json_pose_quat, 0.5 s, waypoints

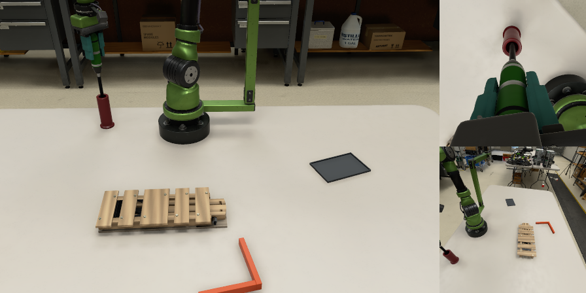R -41 -267 259, -1 0 -100, -78 63 0, 31. Camera 1177 86 723, -83 2 -56, 3 100 0
{"arm": {"position": [-0.041, -0.267, 0.259], "rotation": [0.003, 0.432, -0.902, 0.000], "gripper": 0.031}}

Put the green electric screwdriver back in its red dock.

{"arm": {"position": [-0.041, -0.267, 0.205], "rotation": [0.003, 0.432, -0.902, 0.001], "gripper": 0.000}}
